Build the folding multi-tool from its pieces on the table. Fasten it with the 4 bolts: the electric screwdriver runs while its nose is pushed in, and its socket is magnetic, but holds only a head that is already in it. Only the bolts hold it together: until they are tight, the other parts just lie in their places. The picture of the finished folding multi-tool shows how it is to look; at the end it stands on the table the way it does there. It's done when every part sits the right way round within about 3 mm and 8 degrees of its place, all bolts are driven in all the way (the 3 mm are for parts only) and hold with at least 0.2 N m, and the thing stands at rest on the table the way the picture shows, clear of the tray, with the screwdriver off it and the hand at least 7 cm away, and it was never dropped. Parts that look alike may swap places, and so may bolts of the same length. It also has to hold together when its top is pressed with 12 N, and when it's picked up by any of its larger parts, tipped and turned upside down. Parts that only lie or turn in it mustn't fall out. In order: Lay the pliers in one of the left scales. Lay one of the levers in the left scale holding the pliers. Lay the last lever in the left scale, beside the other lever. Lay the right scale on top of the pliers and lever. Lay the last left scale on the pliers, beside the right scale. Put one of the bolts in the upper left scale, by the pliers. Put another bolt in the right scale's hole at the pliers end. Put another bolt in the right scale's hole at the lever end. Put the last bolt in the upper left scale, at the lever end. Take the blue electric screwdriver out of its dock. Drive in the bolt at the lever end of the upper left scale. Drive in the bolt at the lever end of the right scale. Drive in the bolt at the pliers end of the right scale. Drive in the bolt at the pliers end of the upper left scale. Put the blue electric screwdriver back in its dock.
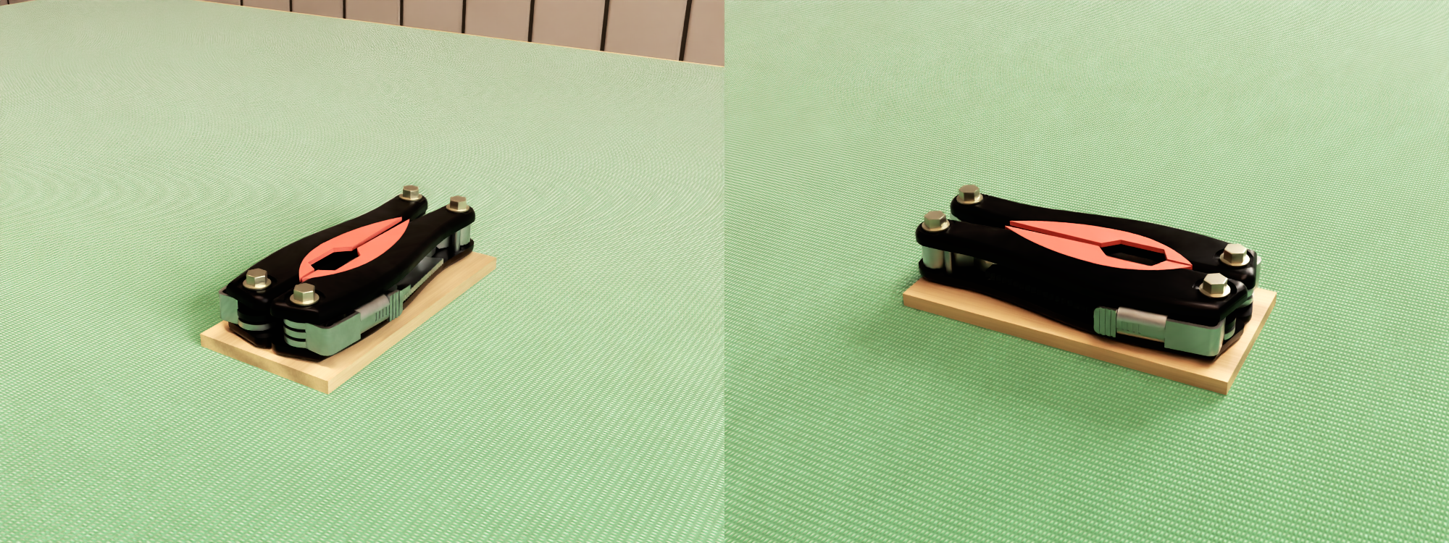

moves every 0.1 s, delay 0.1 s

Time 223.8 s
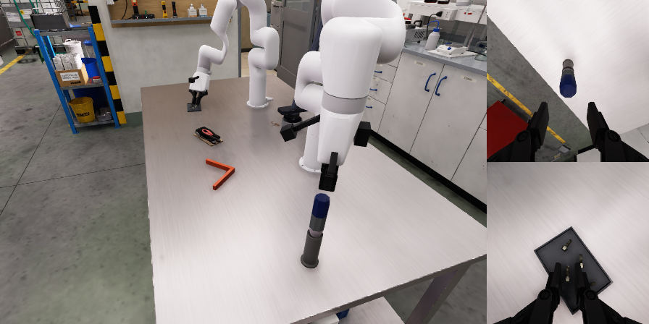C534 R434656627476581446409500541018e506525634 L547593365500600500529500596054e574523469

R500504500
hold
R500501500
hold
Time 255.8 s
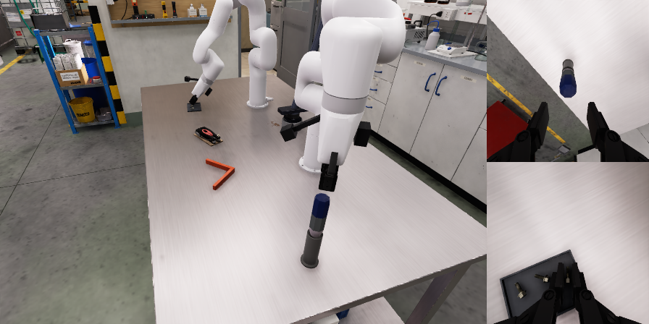C534 R429658633443581512521500598011e505525633 L547593365500600500529500596054e574523469

R500494500
R499486500
R499480500
R500477501
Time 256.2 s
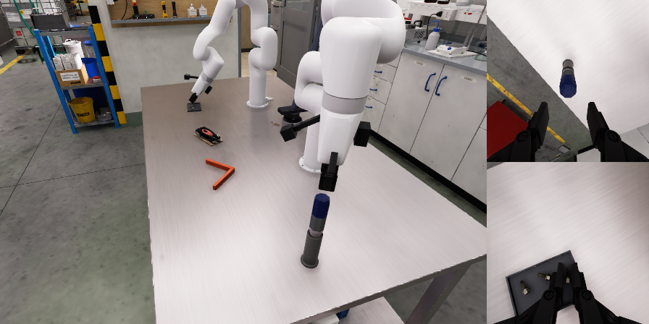C534 R428654633443581513522500598011e508524635 L547593365500600500529500596054e574523469

R501478501
R500483500
R500491499
R500496500
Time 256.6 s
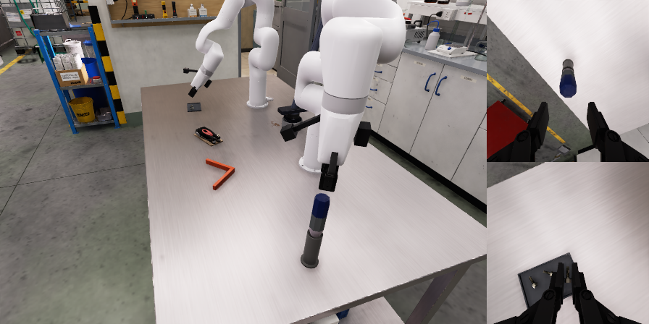C534 R429646633443581512521500598011e519523641 L547593365500600500529500596054e574523469

hold
hold
hold
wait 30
R500499496499502500500
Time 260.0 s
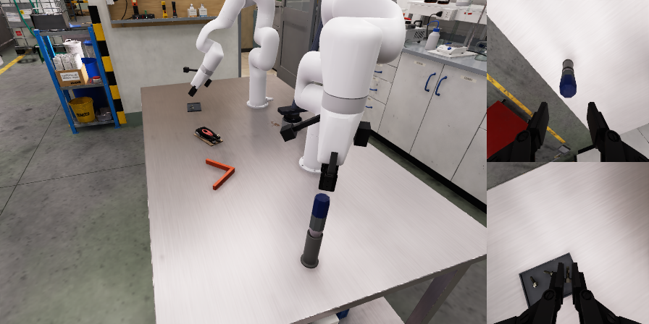C534 R429646633443581512521501598011e520523641 L547593365500600500529500596054e574523469

R499498491497506501500
R499497484495511501500
R500496476493515502500
R500496467490520503500
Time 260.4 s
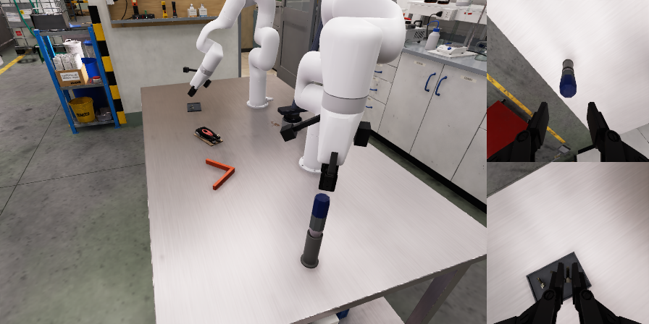C534 R428645629443581514530505595011e521523641 L547593365500600500529500596054e574523469

R501495458486527504500
R501493453484531505500
R502492450484532506500
R502492452485531506500
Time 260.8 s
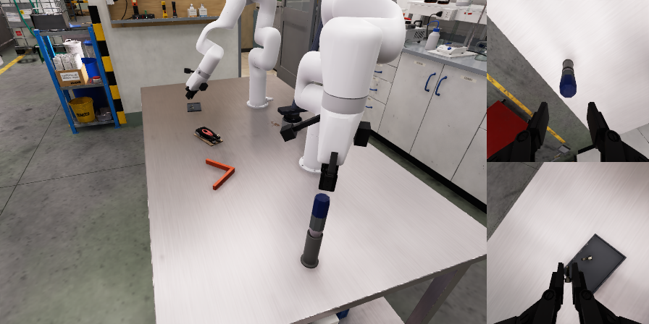C534 R428643612445581520563524574011e521523639 L547593365500600500529500596054e574523469

R502492452486530506500
R504493452486530507500
R506493449485533509500
R507494451485535510500
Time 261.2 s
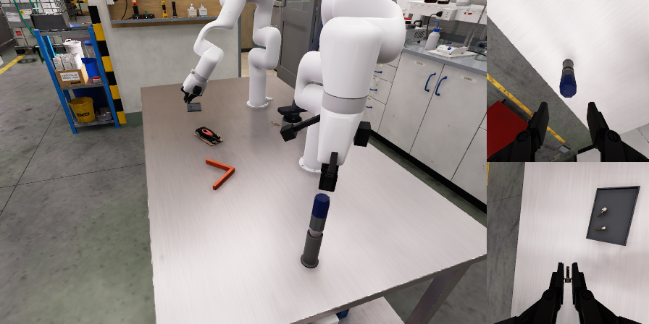C534 R430639591449582527585543530011e517523632 L547593365500600500529500596054e574523469

R509497451484537511500
R511498451484539512500
R514498452484539513500
R516497453485538515500
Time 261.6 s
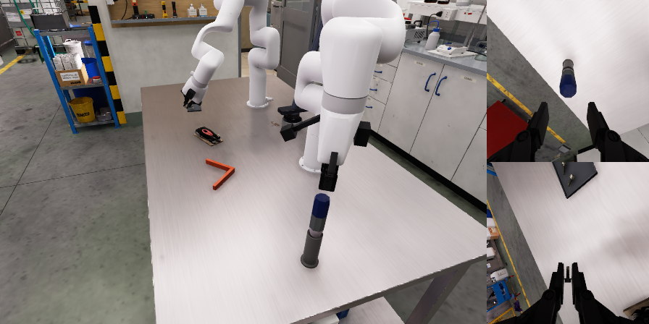C534 R434638570453581535577557471011e509526620 L547593365500600500529500596054e574523469

R517498457487535515500
R517499459487536515500e495514468
R520499459486538517500
R524500459486540519500
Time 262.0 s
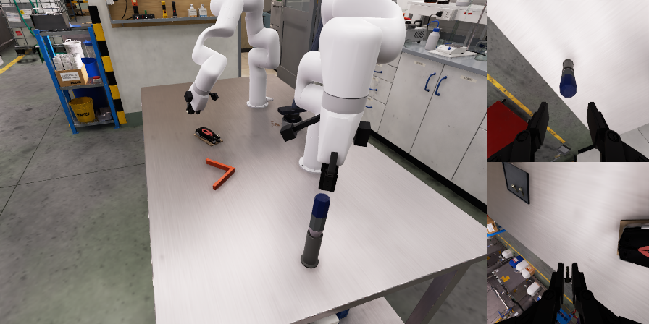C534 R441637550458580543533558425011e505531606 L547593365500600500529500596054e574523469

R528502459486541521500
R529503462488539521500
R529504463489537521500
R530504466490536521500
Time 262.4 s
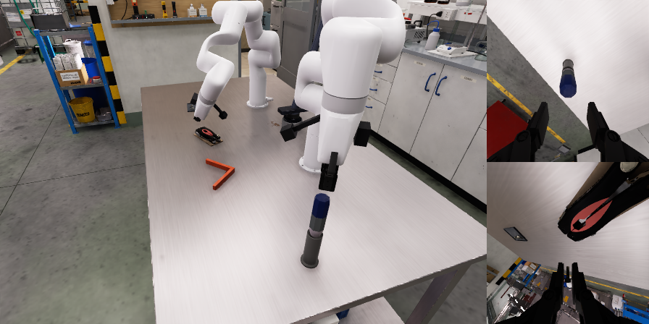C534 R453637533463577551467540415011e506540591 L547593365500600500529500596054e574523469

R531506470490536521500
R529508473491532520500
R523512480494524516500
R513513488496516510500
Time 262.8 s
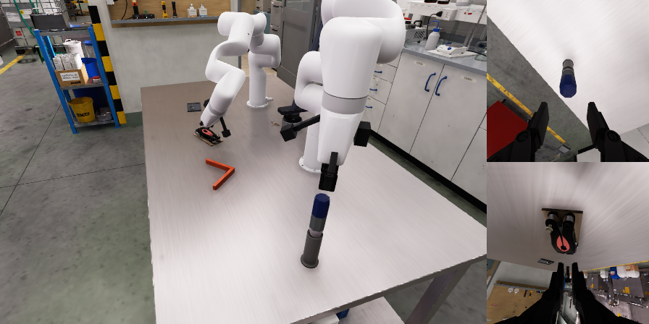C534 R467640519468575558420511442011e510552578 L547593365500600500529500596054e574523469

R507511494498508505500
R502508498499503502500
R501508500
R500505500
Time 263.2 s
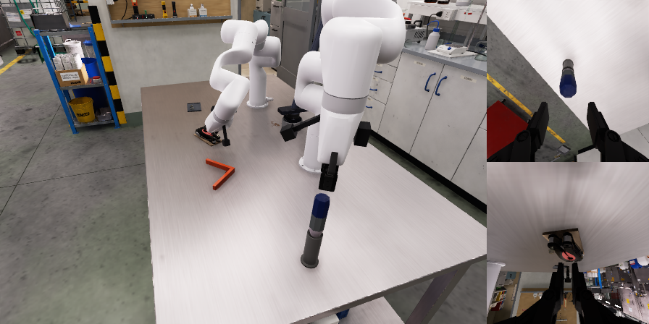C534 R471644516470574560411501455011e511558573 L547593365500600500529500596054e574523469

hold
hold
hold
hold
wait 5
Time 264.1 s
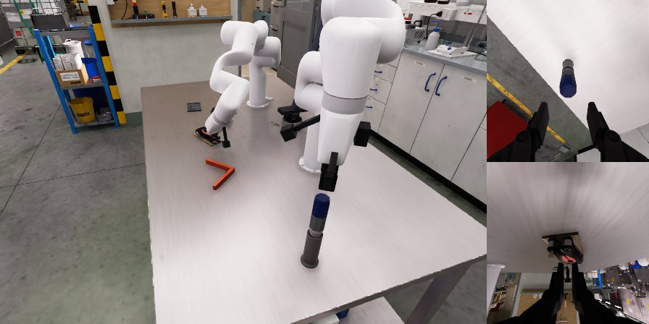C534 R471646516470574560411501455011e511559573 L547593365500600500529500596054e574523469

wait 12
R500501500
R500504501
R500507501
R500508501
R500506500500501500500
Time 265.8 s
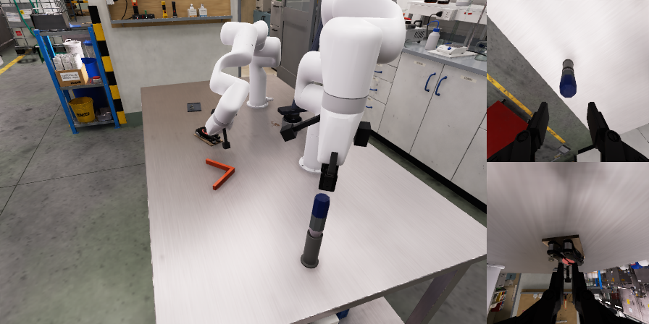C534 R471648516470574560411501455011e511559573 L547593365500600500529500596054e574523469

R500506500
R500505500
R500505500
R500504500
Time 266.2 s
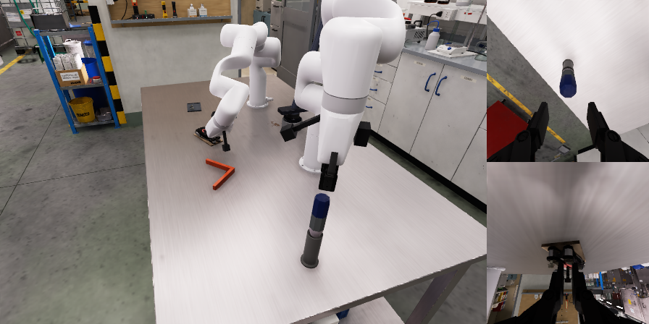C534 R471650516471574561410501456011e511560572 L547593365500600500529500596054e574523469

R500504501
R500502500
R500501500
hold
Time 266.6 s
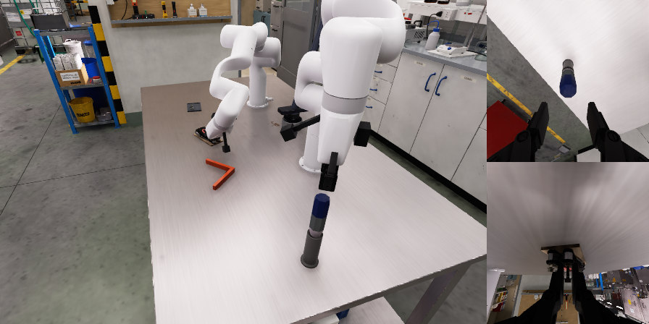C534 R471652516471574561410501456011e511561572 L547593365500600500529500596054e574523469

hold
hold
Re506500499
hold
hold
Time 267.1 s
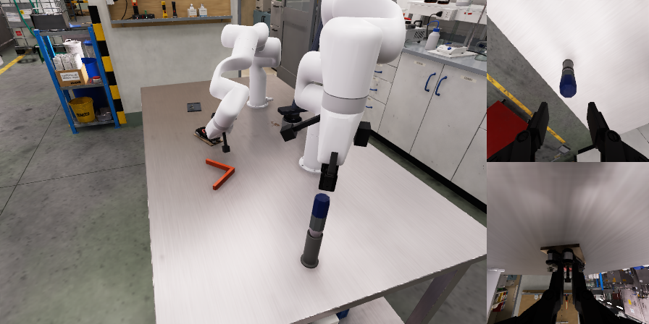C534 R471652516471574561410501456011e512561571 L547593365500600500529500596054e574523469

R499500500500500501500
hold
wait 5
R500501500
R500502500
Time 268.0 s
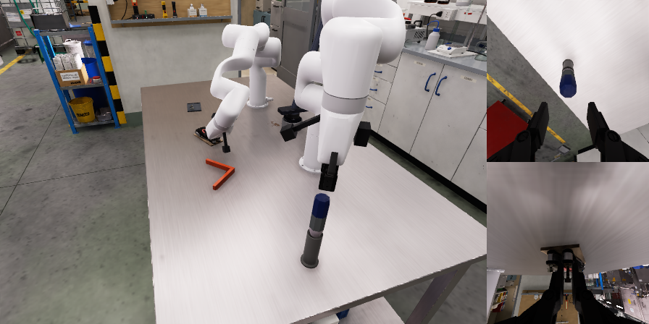C534 R471652516470574561410500455011e512561571 L547593365500600500529500596054e574523469

R500503500
hold
R501501500
hold
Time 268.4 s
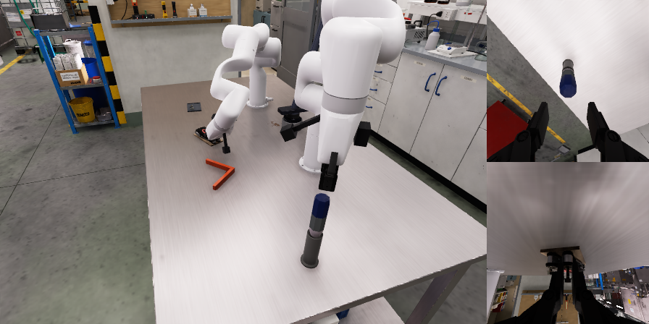C534 R471653516470574561410500456011e512561571 L547593365500600500529500596054e574523469

R501500501
R500500501
R499501501
R498501500
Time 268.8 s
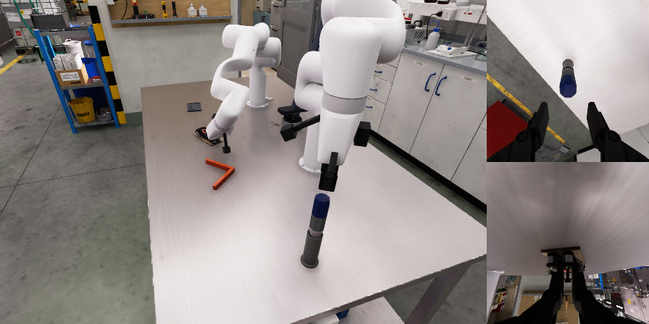C534 R471653516470574560411500455011e513561571 L547593365500600500529500596054e574523469

hold
R499500500
R500500500
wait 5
Re506501499
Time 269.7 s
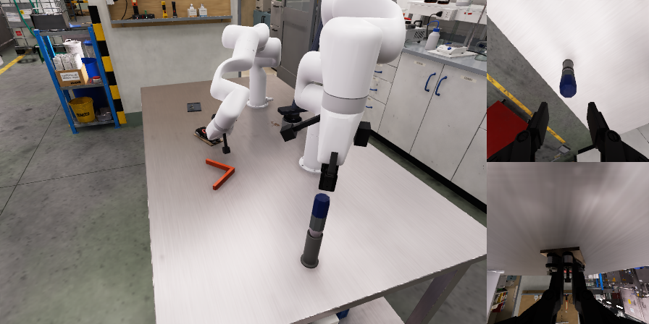C534 R471653516470574561410500456011e512561571 L547593365500600500529500596054e574523469

hold
R500501500
hold
R500502500
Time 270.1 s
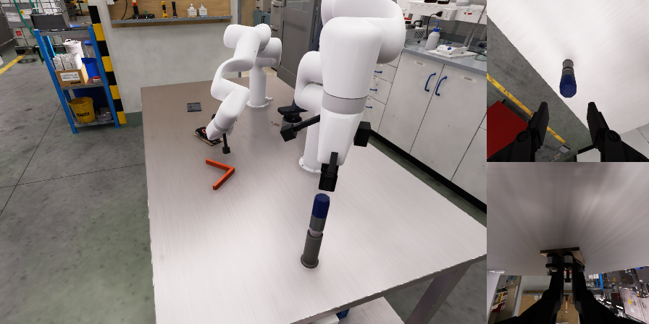C534 R471653516470574561410500456011e514562571 L547593365500600500529500596054e574523469

R500502500
hold
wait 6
R500501500
hold
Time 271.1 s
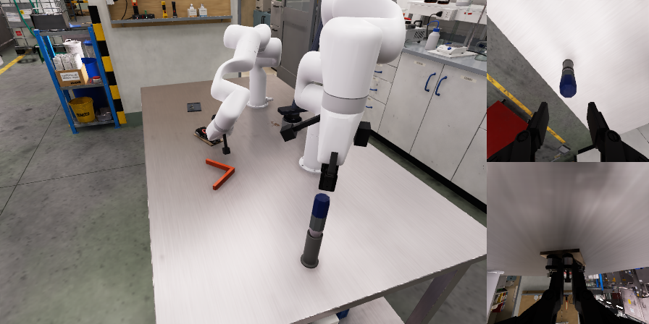C534 R471654516470574561410500456011e514562571 L547593365500600500529500596054e574523469

R500502500
R500502500
hold
hold
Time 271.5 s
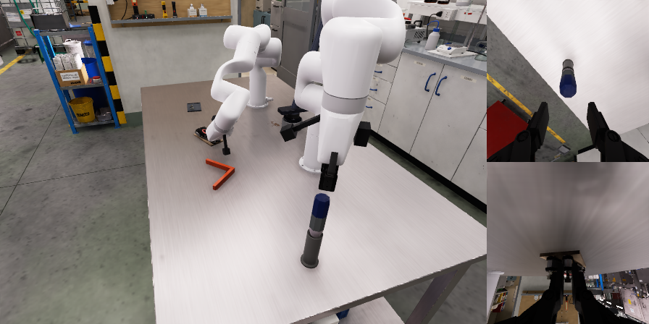C534 R471654516470574561410500456011e514562570 L547593365500600500529500596054e574523469

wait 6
R500500499500500500514
R500500499500500500506
hold
hold
R500499500
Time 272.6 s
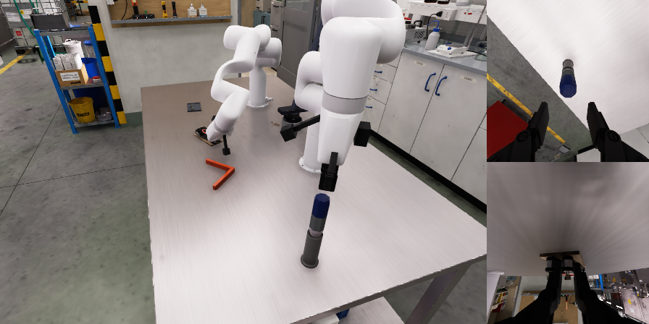C534 R471654516470574561410500456022e514562570 L547593365500600500529500596054e574523469

R500498500
R501497499
R501495498
R502492497
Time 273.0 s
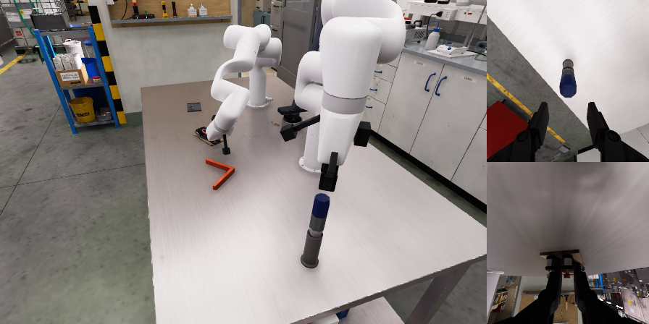C534 R471653516470574561410500456017e514562570 L547593365500600500529500596054e574523469

R502489495
R503487494500500500504
R503483493
R503480492
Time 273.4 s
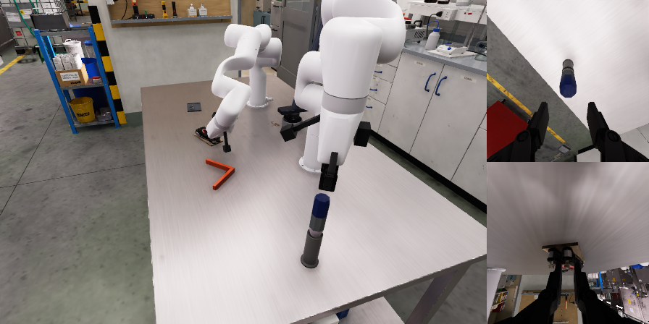C534 R472649514470574560410500455017e514562570 L547593365500600500529500596054e574523469

R503480493
R503485496
R502489497
R502493498
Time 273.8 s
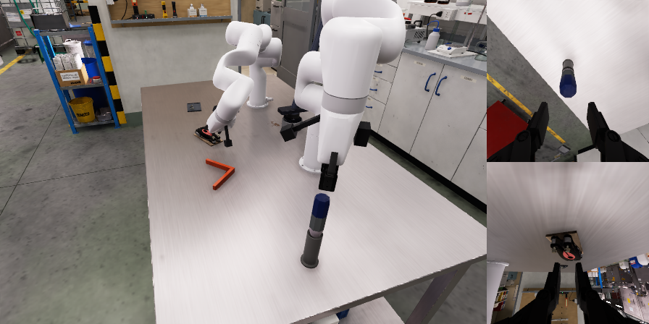C534 R473641511470574560410500455021e515562570 L547593365500600500529500596054e574523469

R501498499500500500503
R500500500
hold
R500500500501500500496
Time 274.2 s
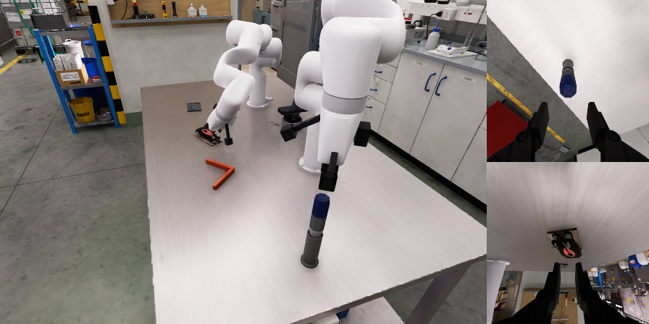C534 R474640511470574560411500455023e515562570 L547593365500600500529500596054e574523469

R500500500
R500500500500500500500
R500500500500500500506
hold
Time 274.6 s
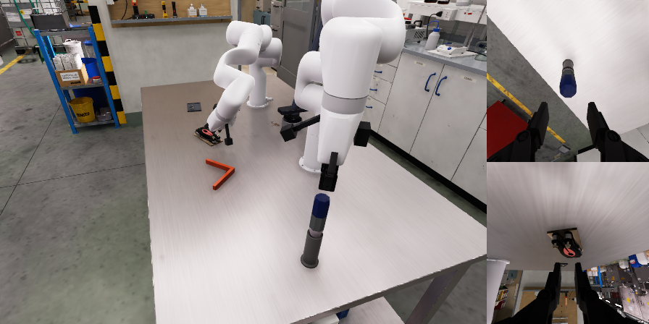C534 R474639511470574561411500455019e515563570 L547593365500600500529500596054e574523469

hold
hold
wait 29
R500500500499500499500
R500501501498501496500
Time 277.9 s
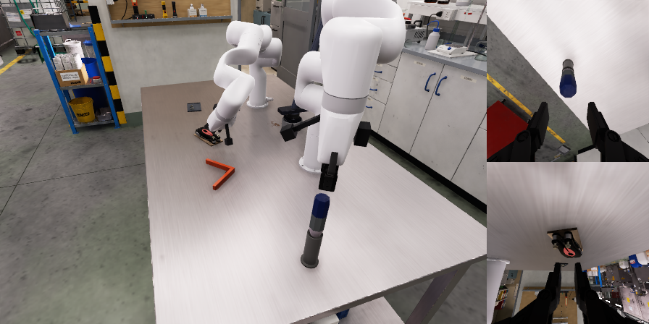C534 R474640511470574561411501455019e515563570 L547593365500600500529500596054e574523469

R500503502497502492500
R501506503494503486500
R503507504491503480500
R501504504487505477500
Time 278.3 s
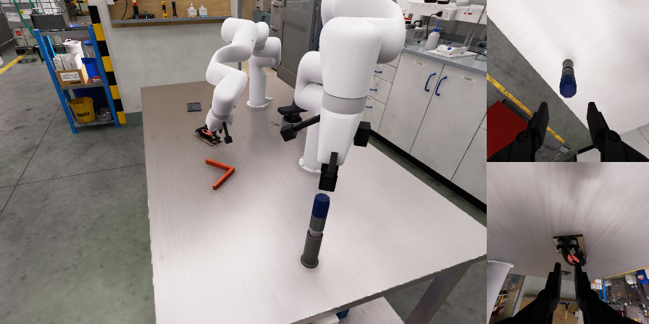C534 R474642512484581556410512458019e512560572 L547593365500600500529500596054e574523469

R501503502484506476500
R499498499481508476500
R496494498478510476500
R489489497475512479500
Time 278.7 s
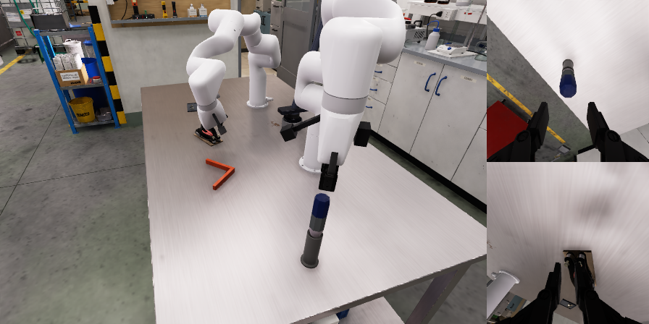C534 R474642512519592534414533460019e502551581 L547593365500600500529500596054e574523469

R485486497473514483500
R479483497473516486500
R470481499473518490500
R463481504474520494500
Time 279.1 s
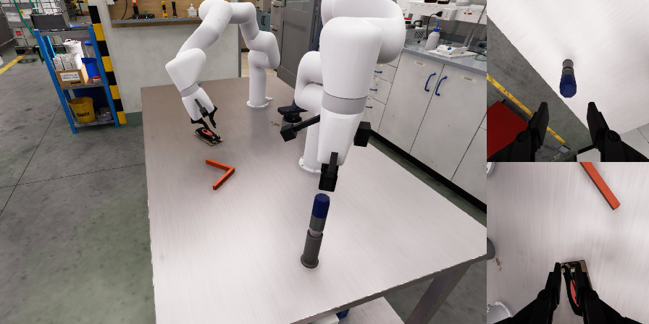C534 R466635511543590492415538464019e495541595 L547593365500600500529500596054e574523469

R460482509476521497500
R458486516480521500500
R460490520483520502500
R461492526486520504500
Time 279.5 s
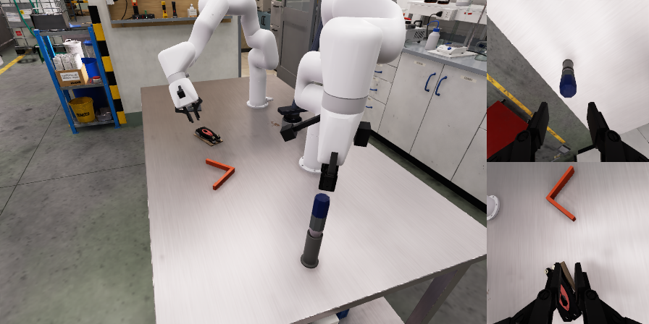C534 R449629515537579452407531480019e495533608 L547593365500600500529500596054e574523469

R460494534488522505500
R462495538490521505500
R465498540493520505500
R469500542496519505500
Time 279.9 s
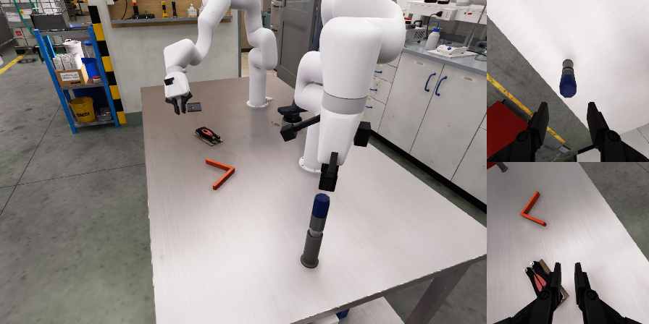C534 R432626530513571431403523505019e499529618 L547593365500600500529500596054e574523469

R474501544498518505500
R478505547499519505500
R483509546500518504500
R487513547501517504500
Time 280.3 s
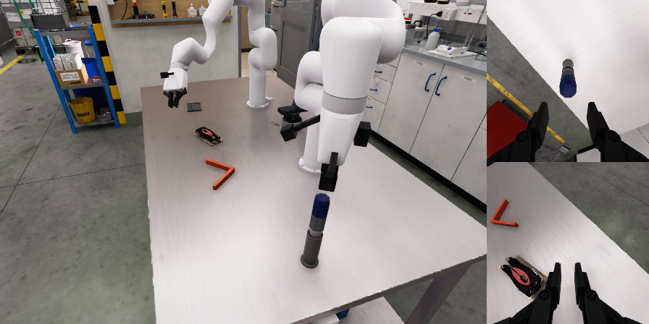C534 R422628549488569429407517532019e505526624 L547593365500600500529500596054e574523469

R488513550502517504500
R494511546503515502500
R496510546504514501500
R499513546504514501500
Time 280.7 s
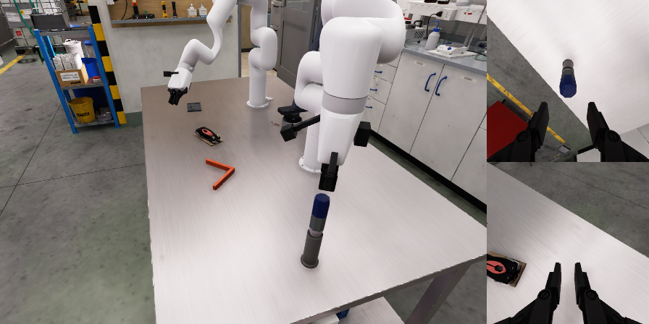C534 R417633571469570436417511554019e509524628 L547593365500600500529500596054e574523469

R503515547505514501500
R508516551506515500500
R513515548506514499500
R517517548506514498500
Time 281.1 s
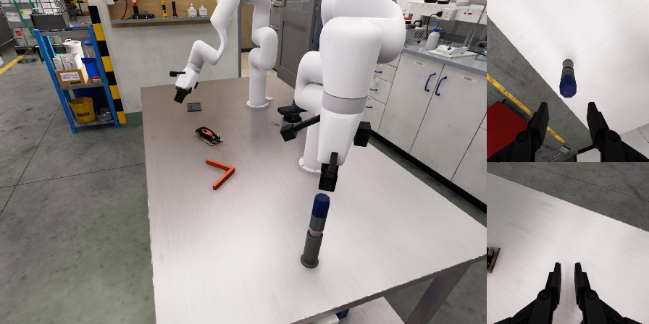C534 R421640595455575452432506573019e514523632 L547593365500600500529500596054e574523469

R518516547506514498500
R518516541505512498500
R514515531504509498500
R510516523504507498500
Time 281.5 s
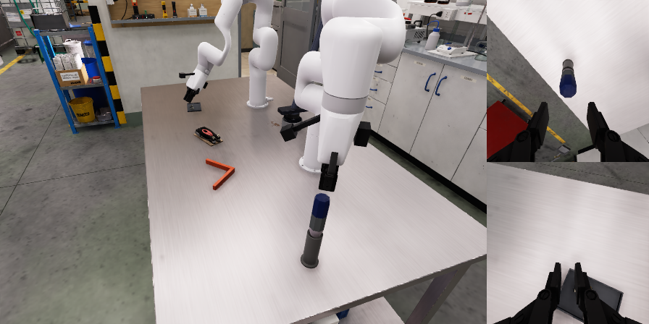C534 R428646611450579465445502583019e517523634 L547593365500600500529500596054e574523469

R506515514503505499500
R502513507
R500511502
R500509500
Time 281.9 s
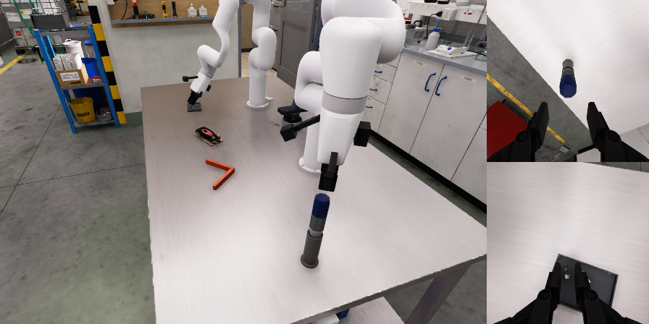C534 R430653616449581471450500587019e511524633 L547593365500600500529500596054e574523469

R500505499
hold
R500500500
hold
hold
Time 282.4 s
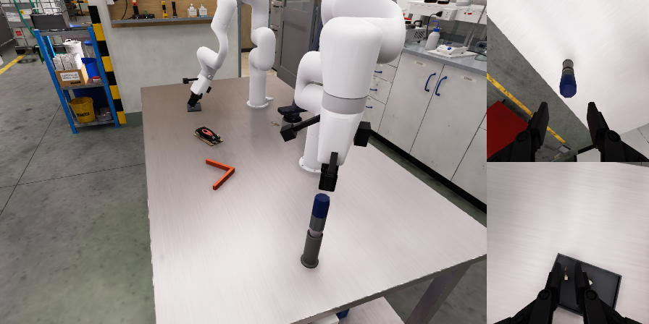C534 R430654616449581471450500587019e510524632 L547593365500600500529500596054e574523469

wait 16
R500502499
R500505498
R500507498
R500506499
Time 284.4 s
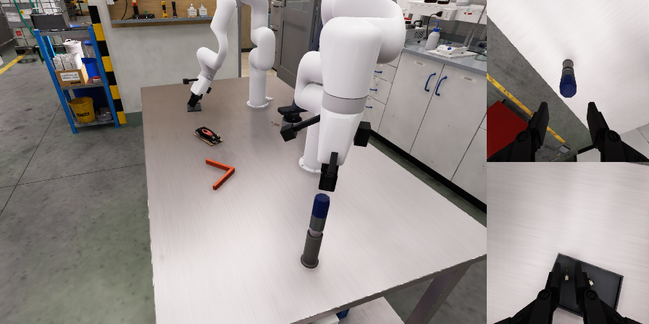C534 R430656616449581471450500587019e508524632 L547593365500600500529500596054e574523469

R500505499
R500504500
R501503500
hold
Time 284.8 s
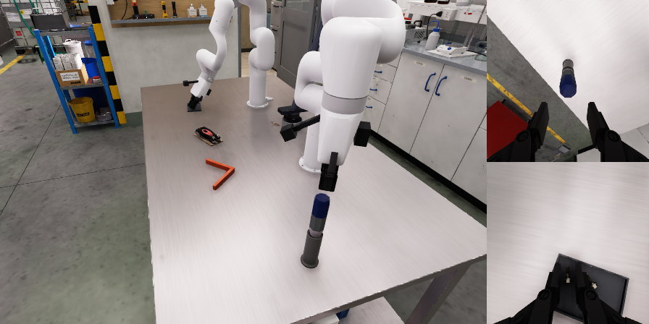C534 R430658616449581471450500587019e506525631 L547593365500600500529500596054e574523469

hold
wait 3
R499500500500500500481
hold
R500500500
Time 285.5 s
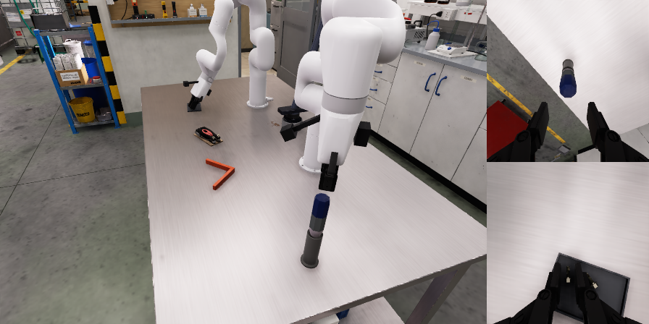C534 R430658616449581471450500587019e506525631 L547593365500600500529500596054e574523469

hold
hold
hold
hold
